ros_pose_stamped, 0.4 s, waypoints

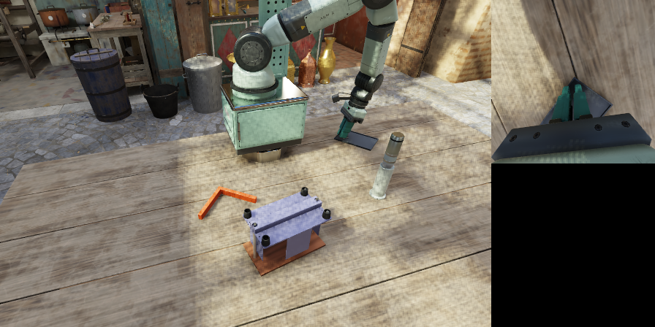R 39 327 28, -3 -26 -97, -99 13 0, 10. Camera 873 -292 618, -77 20 -60, 27 96 -3
pose: {position: {x: 0.0391, y: 0.3275, z: 0.0284}, orientation: {x: 0.655, y: -0.744, z: 0.087, w: 0.099}}
gripper: {position: 0.0100}

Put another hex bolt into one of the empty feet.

pose: {position: {x: 0.0404, y: 0.3309, z: 0.0167}, orientation: {x: 0.660, y: -0.740, z: 0.088, w: 0.098}}
